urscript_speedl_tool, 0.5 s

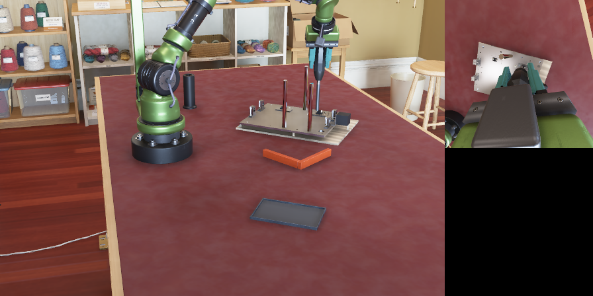R 293 429 1778, 2 93 37, 100 0 -4, 37. Camera 617, 0 37 93, 100 1 0

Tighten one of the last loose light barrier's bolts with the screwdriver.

speedl(in_tool([-0.002, -0.008, -0.001, 0.24, 0.00, -0.58]), a=5)
rq_move(200)
